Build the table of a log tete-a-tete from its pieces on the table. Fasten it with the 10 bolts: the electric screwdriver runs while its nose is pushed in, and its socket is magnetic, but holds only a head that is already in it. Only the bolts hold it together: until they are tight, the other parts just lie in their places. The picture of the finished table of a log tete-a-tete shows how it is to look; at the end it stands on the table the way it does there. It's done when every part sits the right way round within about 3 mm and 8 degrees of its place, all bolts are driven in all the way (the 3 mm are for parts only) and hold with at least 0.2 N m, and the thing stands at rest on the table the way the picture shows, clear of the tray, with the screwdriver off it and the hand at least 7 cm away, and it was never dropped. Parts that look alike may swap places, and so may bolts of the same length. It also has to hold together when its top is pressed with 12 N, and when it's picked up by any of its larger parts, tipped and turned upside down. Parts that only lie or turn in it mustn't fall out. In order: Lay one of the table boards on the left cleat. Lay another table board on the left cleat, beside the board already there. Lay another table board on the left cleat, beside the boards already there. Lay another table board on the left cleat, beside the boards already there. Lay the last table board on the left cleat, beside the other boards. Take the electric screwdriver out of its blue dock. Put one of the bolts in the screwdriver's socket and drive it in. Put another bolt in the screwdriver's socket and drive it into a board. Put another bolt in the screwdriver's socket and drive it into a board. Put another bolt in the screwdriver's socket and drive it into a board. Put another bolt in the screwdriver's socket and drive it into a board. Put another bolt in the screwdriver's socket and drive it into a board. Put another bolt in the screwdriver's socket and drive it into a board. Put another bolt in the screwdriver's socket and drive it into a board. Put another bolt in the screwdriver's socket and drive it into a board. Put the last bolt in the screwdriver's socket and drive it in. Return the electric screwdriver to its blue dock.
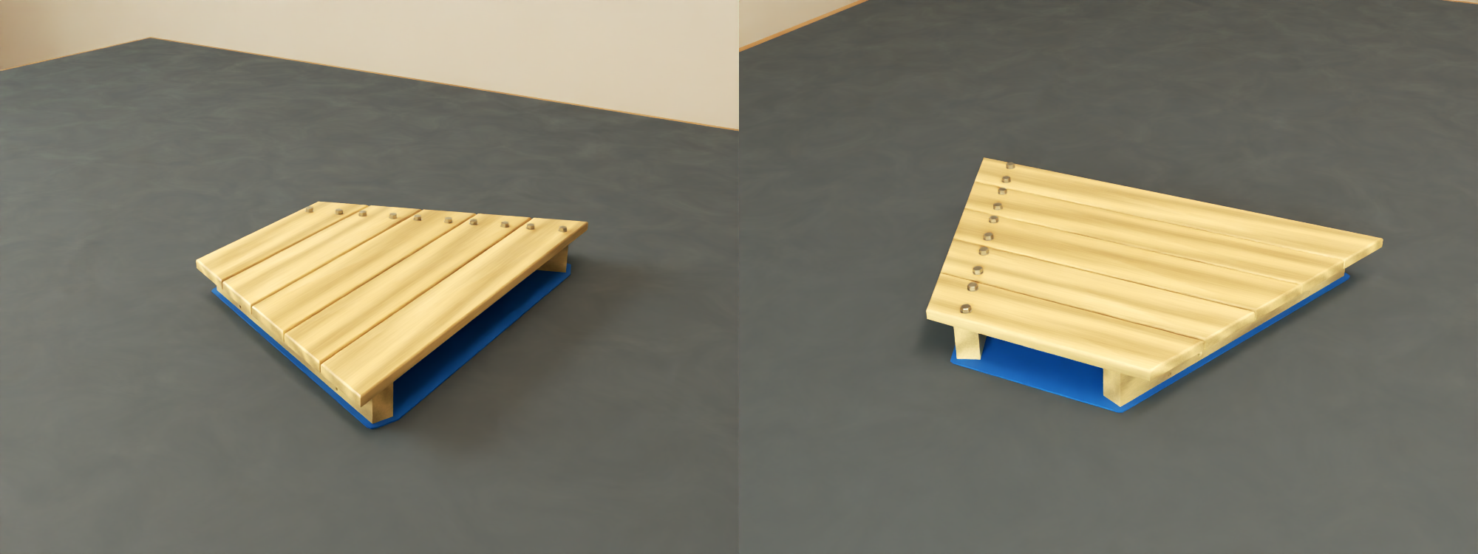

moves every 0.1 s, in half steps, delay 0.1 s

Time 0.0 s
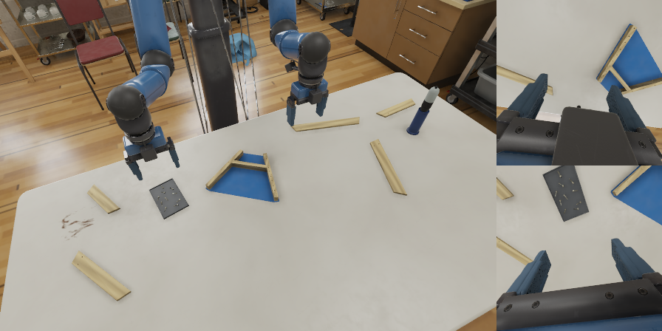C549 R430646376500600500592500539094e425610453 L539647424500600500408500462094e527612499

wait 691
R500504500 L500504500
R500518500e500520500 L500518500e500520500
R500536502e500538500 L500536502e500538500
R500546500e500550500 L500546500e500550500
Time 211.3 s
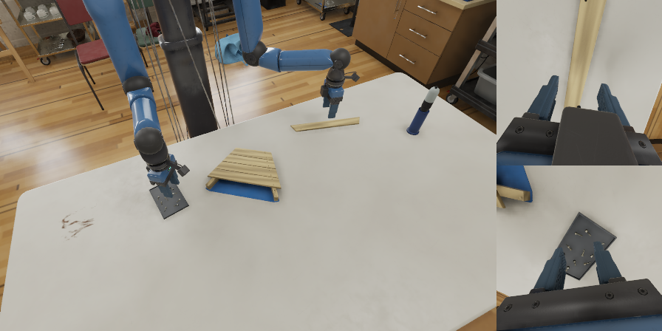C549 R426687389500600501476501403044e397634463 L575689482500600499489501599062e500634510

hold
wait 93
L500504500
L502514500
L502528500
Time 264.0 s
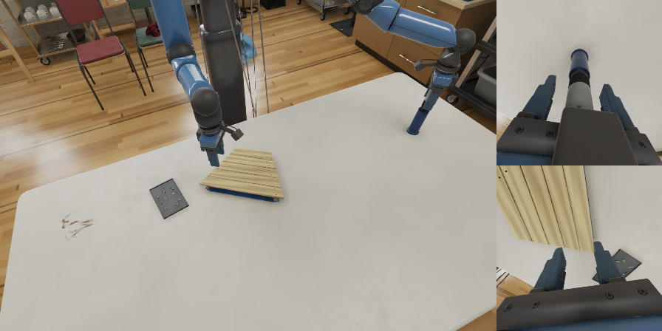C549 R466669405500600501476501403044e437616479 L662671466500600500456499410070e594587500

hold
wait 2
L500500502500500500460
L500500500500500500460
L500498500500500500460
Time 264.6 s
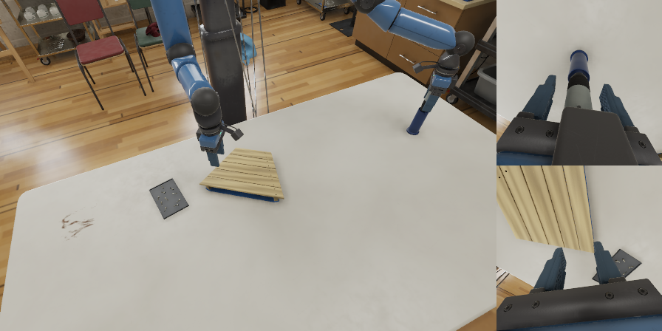C549 R466669405500600501476501403044e437616479 L662672466500600500456500410070e594586499

hold
L500500500500500500460
L500500500500500500460
L500500500500500500467
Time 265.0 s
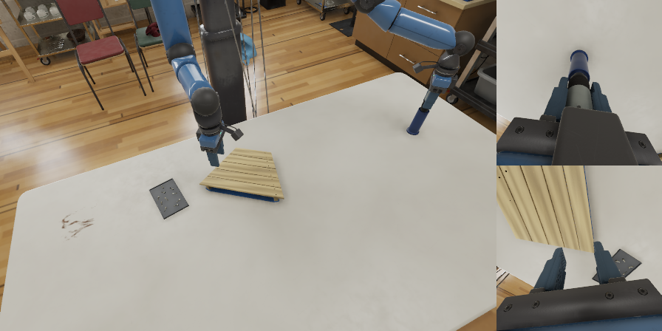C549 R466669405500600501476501403044e437616479 L662672466500600500456500410033e595586499

hold
hold
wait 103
L500496500
L498490500
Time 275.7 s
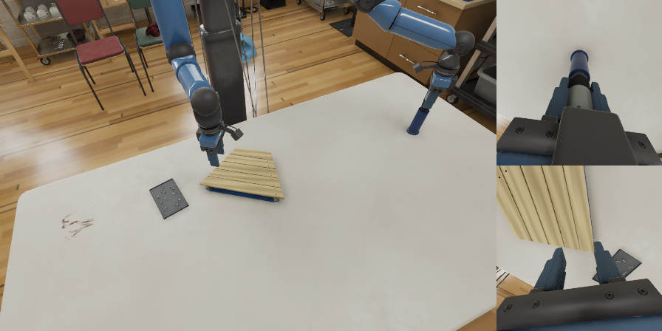C549 R466669405500600501476501403044e437616479 L662672466500600500456500410033e595586499

L498478498
L498460500
L500448502
L502440502
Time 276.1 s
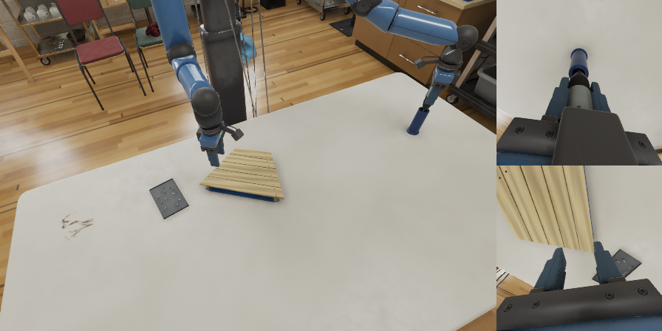C549 R466669405500600501476501403044e438616479 L662666466500600500456500410033e592589500

L502436502
L502432500
L500436500
L498442500
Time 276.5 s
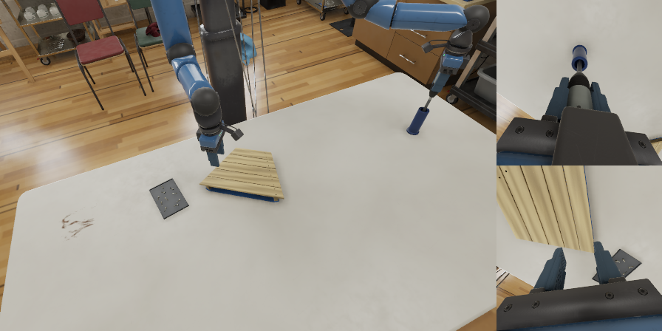C549 R466669405500600501476501403044e437616479 L663652466500600500456500410033e590591501

L498450500
L498464500
L500478500
hold
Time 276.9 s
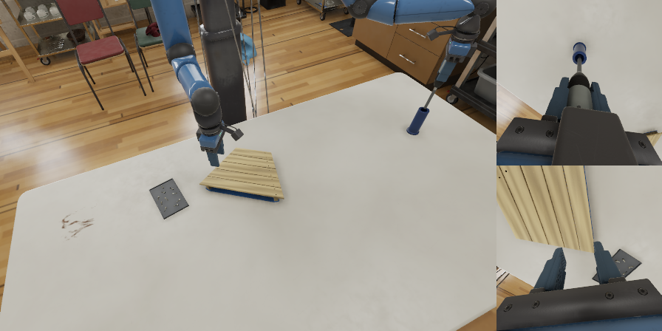C549 R466669405500600501476501403044e438616479 L662643466500600500456500410033e590591501

hold
hold
hold
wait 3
B498495500
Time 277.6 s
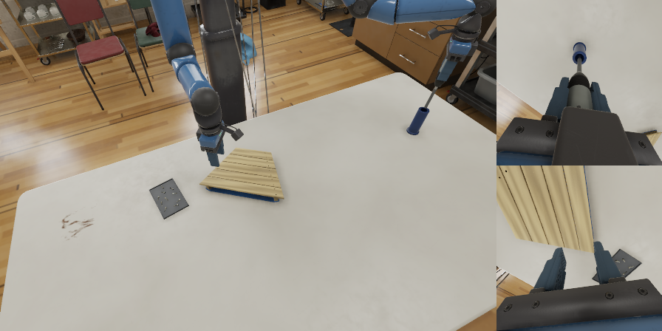C549 R466669405500600501476501403044e437616479 L662642466500600500456500410033e591590501

B495485500
B492474500
L488488501 B490464500
B488457499
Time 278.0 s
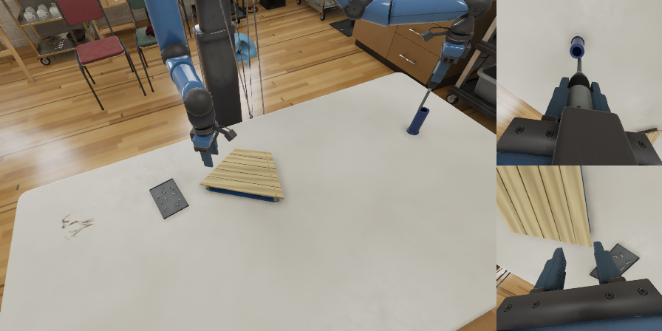C549 R459669405499600501476501403044e431616478 L655644466499600500456499410033e584590501

B487454499
B486454500
B487457500
B489462500
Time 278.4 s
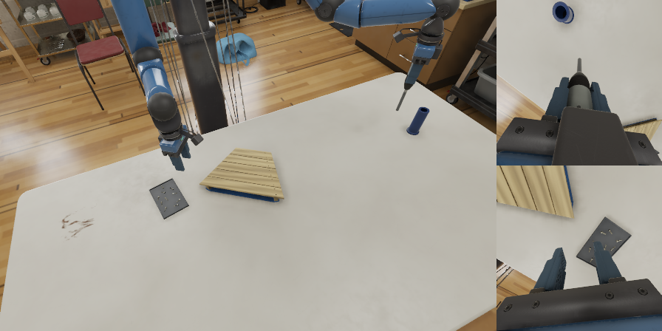C549 R436669402500600501476501403044e410616476 L632642463500600500456500410033e563590498

B492471500
B494481500
B497492499
hold
